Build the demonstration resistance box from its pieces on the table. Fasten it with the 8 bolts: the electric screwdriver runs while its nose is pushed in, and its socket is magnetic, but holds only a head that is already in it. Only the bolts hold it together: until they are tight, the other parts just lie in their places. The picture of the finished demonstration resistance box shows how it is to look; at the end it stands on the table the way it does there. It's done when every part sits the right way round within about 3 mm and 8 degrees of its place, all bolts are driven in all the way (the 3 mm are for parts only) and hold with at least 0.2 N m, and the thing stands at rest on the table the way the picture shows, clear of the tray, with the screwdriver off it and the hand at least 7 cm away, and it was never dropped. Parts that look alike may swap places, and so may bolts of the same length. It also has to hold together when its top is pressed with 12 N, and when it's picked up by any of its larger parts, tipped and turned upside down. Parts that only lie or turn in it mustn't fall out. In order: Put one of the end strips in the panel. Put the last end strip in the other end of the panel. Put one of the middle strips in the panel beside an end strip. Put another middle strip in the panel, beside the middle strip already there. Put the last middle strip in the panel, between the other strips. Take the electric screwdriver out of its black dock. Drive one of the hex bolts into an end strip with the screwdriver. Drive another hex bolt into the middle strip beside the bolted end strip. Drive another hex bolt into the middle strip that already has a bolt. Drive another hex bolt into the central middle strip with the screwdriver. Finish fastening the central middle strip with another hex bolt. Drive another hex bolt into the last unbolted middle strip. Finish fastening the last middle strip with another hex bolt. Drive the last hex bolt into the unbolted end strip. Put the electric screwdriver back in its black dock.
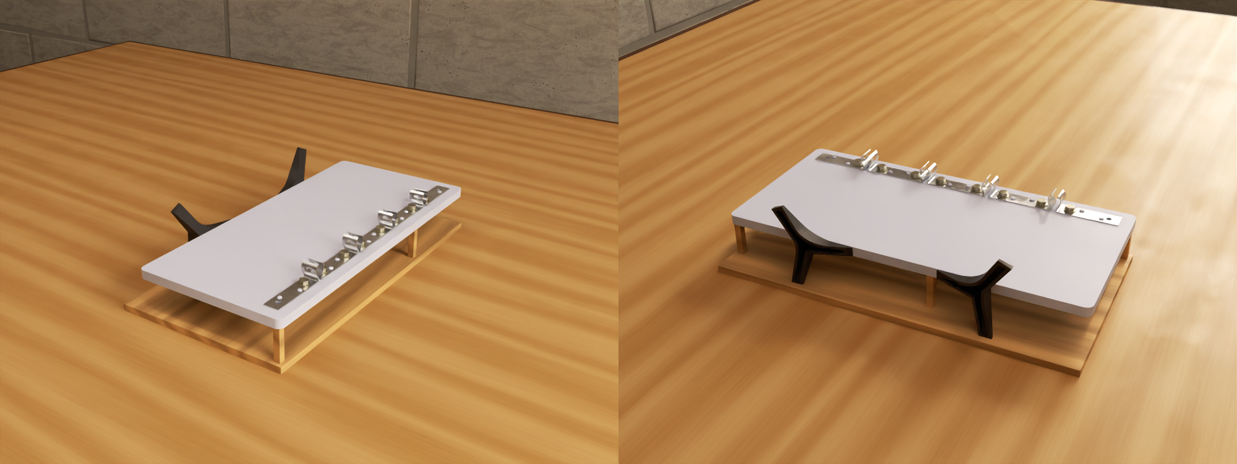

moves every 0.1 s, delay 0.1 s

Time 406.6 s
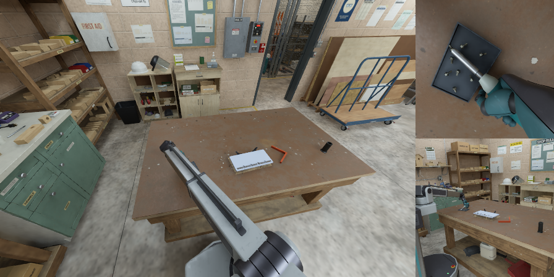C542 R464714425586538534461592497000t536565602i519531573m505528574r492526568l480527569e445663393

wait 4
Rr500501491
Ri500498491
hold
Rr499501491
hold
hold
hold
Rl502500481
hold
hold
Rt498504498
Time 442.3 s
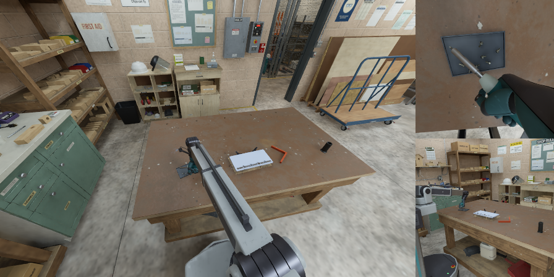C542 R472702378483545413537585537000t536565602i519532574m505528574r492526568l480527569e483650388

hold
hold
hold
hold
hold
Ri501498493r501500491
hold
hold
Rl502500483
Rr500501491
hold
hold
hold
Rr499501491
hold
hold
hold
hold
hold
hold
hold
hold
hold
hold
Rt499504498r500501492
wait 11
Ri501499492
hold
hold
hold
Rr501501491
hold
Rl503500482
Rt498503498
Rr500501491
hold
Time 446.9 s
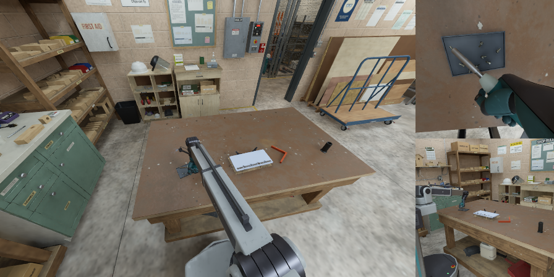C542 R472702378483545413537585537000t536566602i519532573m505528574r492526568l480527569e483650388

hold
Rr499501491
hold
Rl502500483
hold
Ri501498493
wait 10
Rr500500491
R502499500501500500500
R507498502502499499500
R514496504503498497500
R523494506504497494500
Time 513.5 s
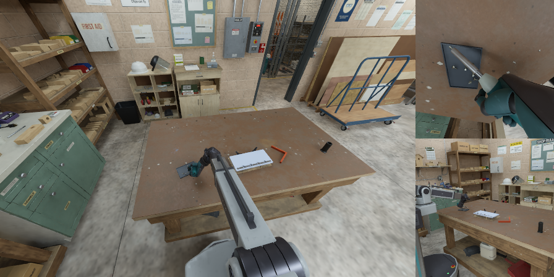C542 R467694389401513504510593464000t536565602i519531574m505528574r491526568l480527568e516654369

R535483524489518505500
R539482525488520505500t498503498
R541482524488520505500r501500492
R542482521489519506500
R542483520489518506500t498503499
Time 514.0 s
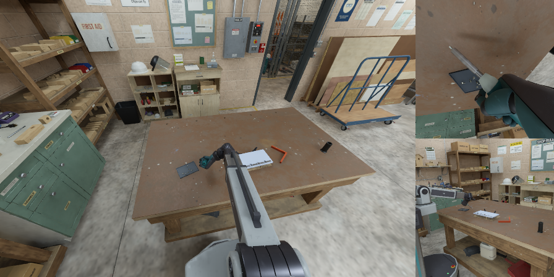C542 R488684402407507537485582446000t536566601i519531573m505528574r492526568l480527568e535650372

R543483519488518507500
R544484518488518508500
R544485515489517508500
R545486513489517508500l503501483
R546487511489517508500
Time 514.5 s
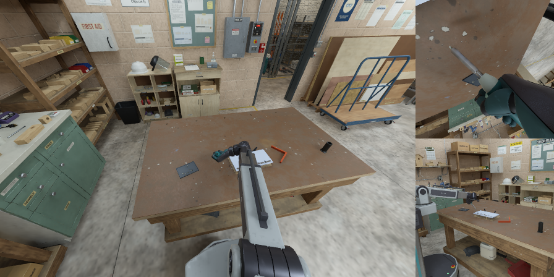C542 R513676411423505563455565439000t536565602i519531573m505528574r492526568l480527568e556647371

R547487510489516509500r500500492
R547488508490516510500
R547489507490516510500
R547489505490515511500
R548490503490515511500l502500483
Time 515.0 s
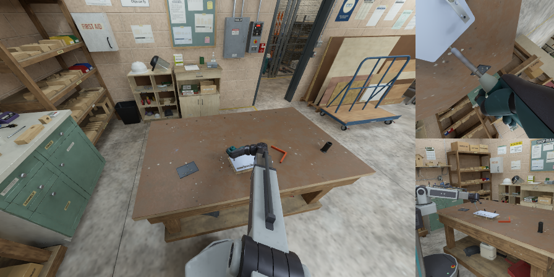C542 R536670415440506580430544444000t536565602i519531573m505528574r492526568l480528568e576647367

R547492501490514511500
R544495499491513510500r499500492
R537499499493510509500
R527503499496508507500
R516505500497505504500
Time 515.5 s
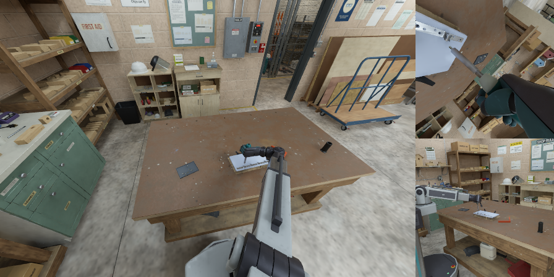C542 R559669415457509590413523456000t536565602i519531573m505528574r491526568l480527568e592649361

R507505500
R502504500499501500500
Rt499504498
Rr500501492
hold
hold
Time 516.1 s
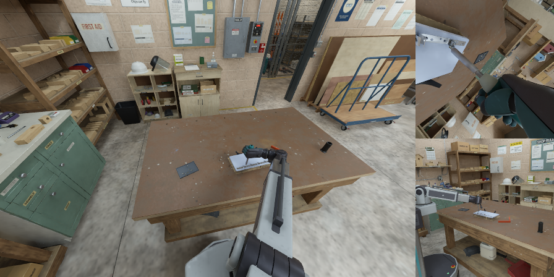C542 R561671415459510591412521458000t536565602i519531573m505528574r491526568l480527568e593650360

Ri501499495
Rr501500492
hold
hold
R500500501499500500500
hold
Rr500500492
Rt498504498
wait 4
Rr499500492
hold
hold
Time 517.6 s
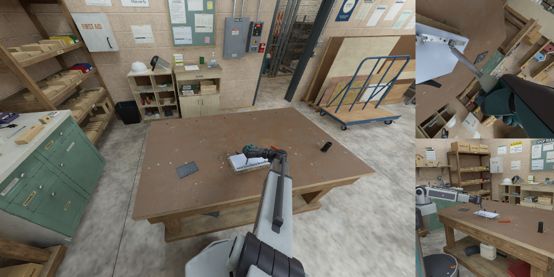C542 R561671415459510590412520457000t536566602i519532573m505528574r491526568l480527568e593651361

hold
Ri500499494l503501483
hold
Rt497503497
hold
Rr500500492
Rt498503499
hold
hold
Ri501499495r501501492l502500484
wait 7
Rt499503499r500500492
Ri502499495
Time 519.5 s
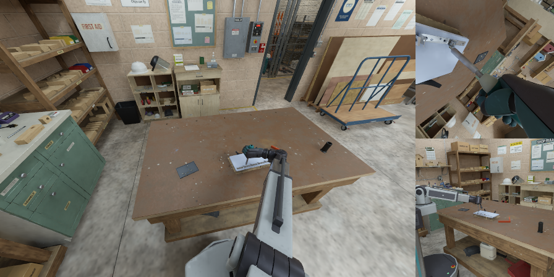C542 R561671415459510590412520457000t536565602i520532574m505528574r491526568l480527568e593651361

hold
Rr499500492
hold
Rt498503498
R499500500
R499502500i501499494
R499505500l503500483
R499508500i500499494
R499509500
R500508501r500500493
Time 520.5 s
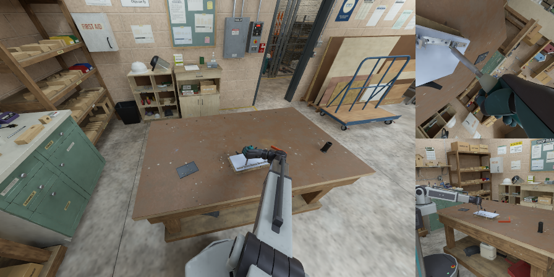C542 R560674415459510591412520457000t536565602i519532573m505528574r491526568l480527568e593653360

R500506501
R500504500
R500502500
hold
Rr501500493
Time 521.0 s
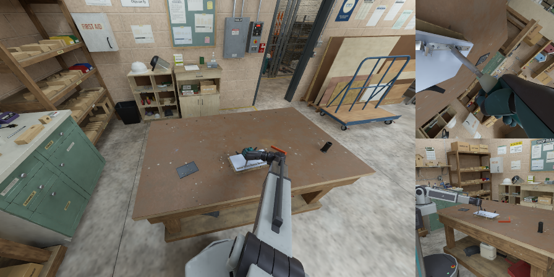C542 R560676415459510590412520457000t536566601i519531574m505528574r492526568l480527568e593655360

hold
Rt498503498
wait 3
Rr500500492
Rl502500484
Ri501498495
hold
R499501501
R499504501r499500492
R499506501t498503499
R500506502
R500506502
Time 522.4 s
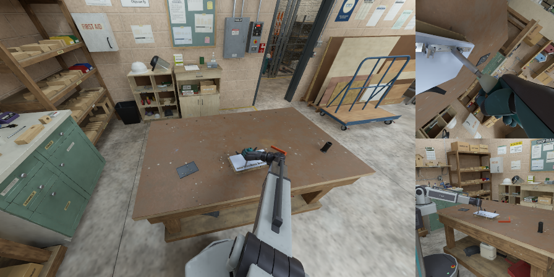C542 R560677415459510590412520457000t536565602i519531574m505528574r491526568l480527568e593656361

Ri501499494
R500504501
Rr501501492
R500504501
hold
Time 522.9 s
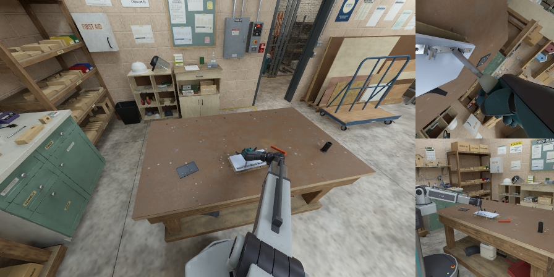C542 R560678415459511590412520457000t536565602i519531574m505528574r492526568l480527568e593656361

hold
hold
hold
hold
R500503501l503501483
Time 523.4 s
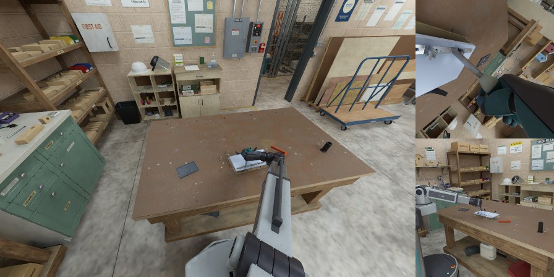C542 R560678415459511590412520457000t536565602i519531574m505528574r492526568l480527568e593656361

hold
hold
hold
R500503501
hold
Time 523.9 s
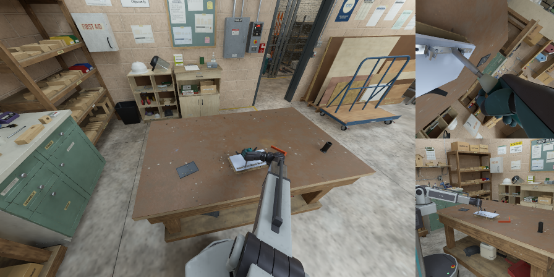C542 R560678415459511590412520457000t536565602i519531574m505528574r492526568l480527568e592656361

R500504501
Rr500500493
hold
hold
hold
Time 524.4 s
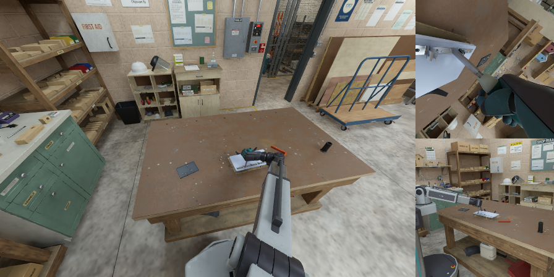C542 R560679415459511590412520457000t536565602i519531574m505528574r492526568l480527568e592657361

R500503501
hold
R500503501t499504498
hold
hold
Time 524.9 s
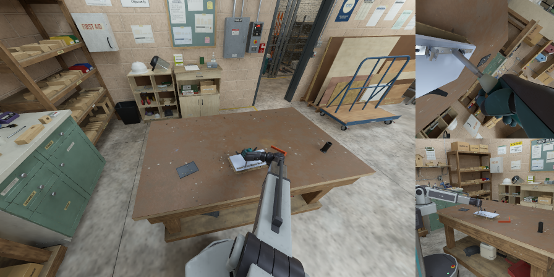C542 R560679415458511590412520457000t536565602i519531574m505528574r492526569l480528568e592657361

Rl502500483
Rt498504497r500500492
hold
hold
hold
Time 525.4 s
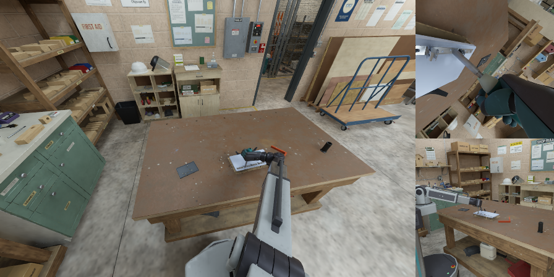C542 R560679415458511590412520457000t536566601i519531574m505528574r491526568l479527568e592657361

hold
Rl503500483
hold
Rt498503499i501500494
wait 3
R500502501
R500492500
R501478499i501499494r501500492
R501475499
R500481500
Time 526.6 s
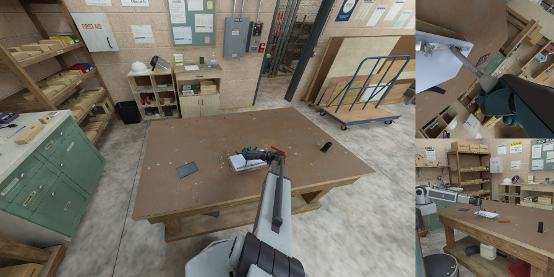C542 R560672415459511590412520457000t536565602i519532573m505528574r492526568l480528568e592651360

R500490501
R500496501r500500492
hold
Ri500498494
Rl503500482
hold
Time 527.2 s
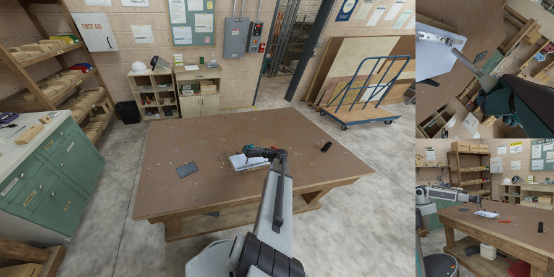C542 R560669415459510590412520457000t536565602i519531574m505528574r491526568l480527568e593649360

hold
hold
hold
hold
hold
Ri501498494
hold
Rr499500492
hold
hold
Ri501499494r500500492
hold
hold
Rl502500482
hold
hold
hold
hold
hold
Rr501500492l503500482
hold
hold
hold
hold
hold
Rr500500492
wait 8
Rt498503498r499500492
hold
hold
hold
hold
Rr500500492
hold
hold
hold
Rt498502499r501500492
hold
hold
hold
hold
hold
hold
Rt499503499
hold
hold
Rr500500492
hold
hold
hold
hold
Rt498504498
Rr499500491l502500482
hold
hold
hold
hold
Rr500500492
hold
hold
R500497501l503500481
R499494501t498504497r501500492
R499492500
R500492500
R500492501
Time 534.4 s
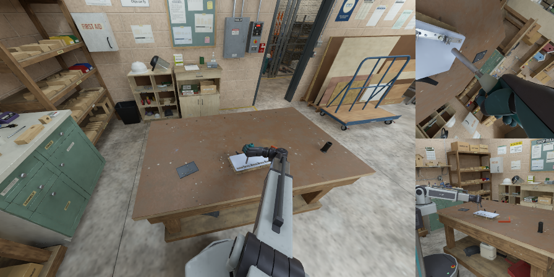C542 R560667415459510590412520457000t536566601i519531574m505528574r492526568l480527568e592647360

R500492501
R500494501
Rt498503499
hold
Rr500500492
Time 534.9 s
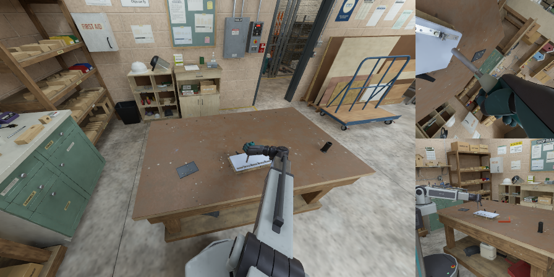C542 R560664415459510590412520457000t536565602i519531574m505528574r492526568l480527568e592645360

hold
Rl503500482
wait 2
B500502500
B500511500
B500526500
Rr499500492 B500541500
B500550500
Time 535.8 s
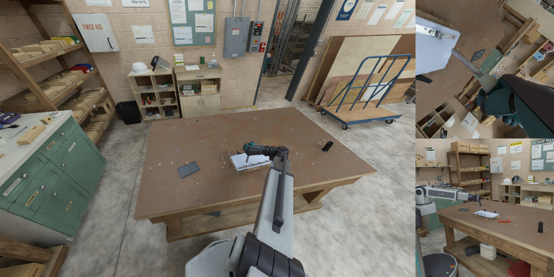C542 R557666414458510590412520457000t536565602i519531574m505528574r492526568l480527568e586646359

B500552500
Rl502500482 B500549501
Rr500500492 B500540501
B500526500
hold
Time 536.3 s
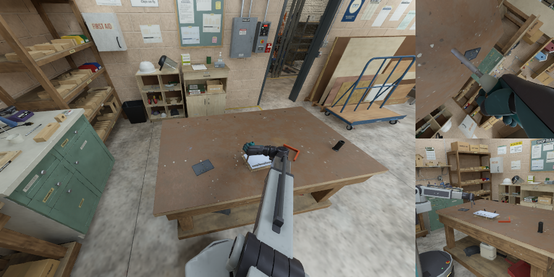C543 R555666412459510591412521458000t536565602i519531574m505528574r491526568l480527568e588647357

hold
Rl503500482
hold
Rr501500492
hold
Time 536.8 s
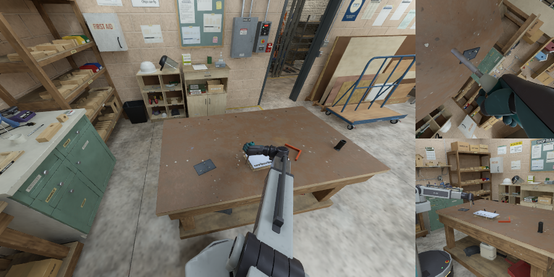C542 R561663416458510590412520457000t536565602i519531574m505528574r491526568l480527568e593644361

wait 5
Rr500500492
hold
hold
Rt498503498
hold
hold
hold
R498500503499501499500
R495502507499502497500r499500492
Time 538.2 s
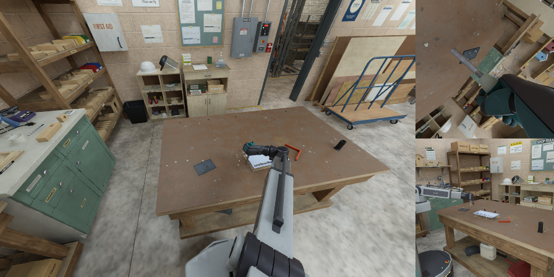C542 R559665419459510591412521458000t536565601i519531574m505528574r492526568l480527568e591645363

R488504513499505493500
R481507521499508488500
R473510526499510484500
R466512529500511481500i501500494
R461514527502510479500r500500492
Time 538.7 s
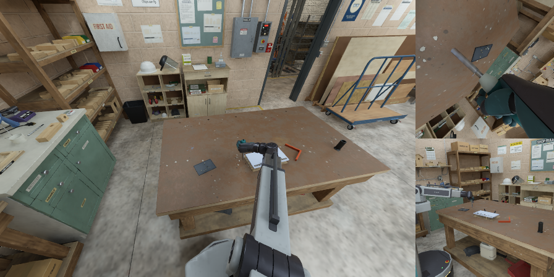C542 R546671431477518596415544472000t536566601i519532573m505528574r491526568l480527568e574642368

R457515523504508478500t498502499
R455515516505505480500l503500483
R453514508505502482500i501499494
R452514502505498483500r501500492
R451514498504495485500
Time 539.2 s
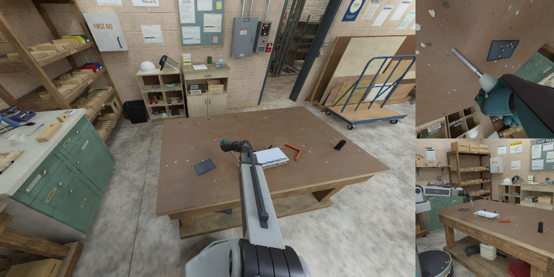C542 R522679437487514598434573481000t536565601i519532573m505528574r492526568l480527568e545644369

R452514494503494488500
R454514490502492489500
R454513487501491490500
R455512485500490491500
R456511483499489492500r500500492
